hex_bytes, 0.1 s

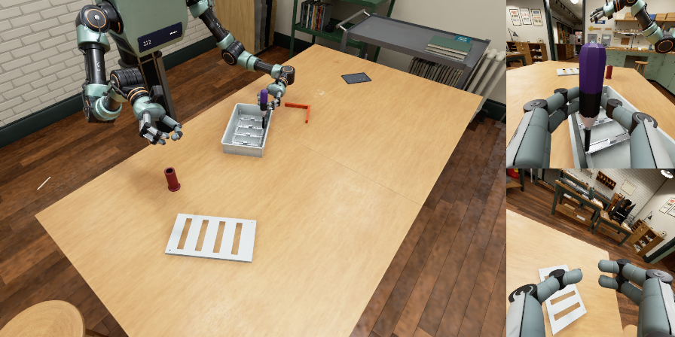R -226 513 598, 61 36 -71, -53 -49 -70, 20, tips 0 -19 129, 12 18 131, -12 18 131. L 44 732 1095, -50 11 -86, -87 0 50, 24, tips 0 20 146, 12 -21 146, -12 -21 146. Base. Camera 877, -1 72 69, 100 1 0

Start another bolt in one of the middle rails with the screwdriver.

800800800800800800D878008008008008008008008008007F1800801800800800ECA800800800800800800800800800800800800
